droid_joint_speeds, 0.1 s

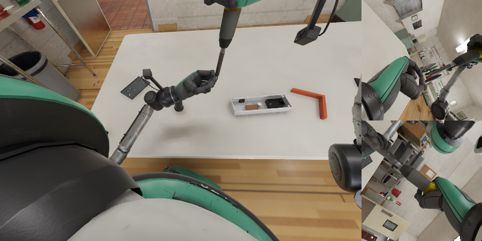R joints 62 13 -32 105 104 -67 -122, 436 128 431, 42 90 -7, -90 42 -9, 0, tips 35 62 104, 20 36 71, 5 35 70, -9 30 66, -21 29 64. L joints -9 13 0 122 110 -48 17, 407 64 237, -9 -94 32, -100 9 -1, 0, tips 18 -39 106, 19 -52 108, 6 -43 72, -10 -40 64, -21 -39 58. Torso joints 229. Base. Head 26 54. Camera 125 32 501, 41 25 -88, 43 -90 -6

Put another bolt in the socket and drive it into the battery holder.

[0.01, 0.00, 0.00, 0.01, 0.00, 0.00, 0.02, 1.00, 0.000, 0.000, 0.000, 0.000, 0.000, 0.000, 0.000, 0.000, 0.000, 0.000, 0.000, 0.000, -0.010, 0.001, -0.010, 0.00, 0.00, 0.00, 0.00, 0.00, 0.00, 0.00, 1.00, 0.000, 0.000, 0.000, 0.000, 0.000, 0.000, 0.000, 0.000, 0.000, 0.000, 0.000, 0.000, 0.000, 0.000, 0.000, 0.000, 0.000, 0.000, 0.00, 0.00, 0.00]
